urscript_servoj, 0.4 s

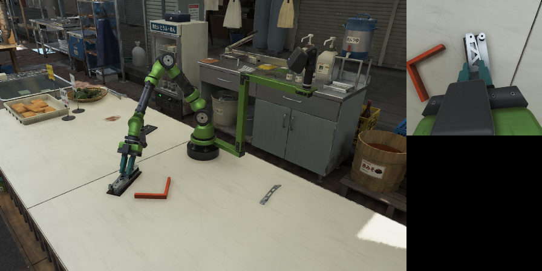R joints 54 31 43 124 24 10 -76, 431 -38 59, 50 26 -83, 47 -88 0, 23. Camera 954 982 785, -62 -64 -45, -72 69 1
servoj([0.9443, 0.5415, 0.7589, 2.1720, 0.4208, 0.1772, -1.3227])
rq_move(193)

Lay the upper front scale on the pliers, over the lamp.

servoj([0.9472, 0.5558, 0.7566, 2.1713, 0.4183, 0.1705, -1.3258])
rq_move(210)
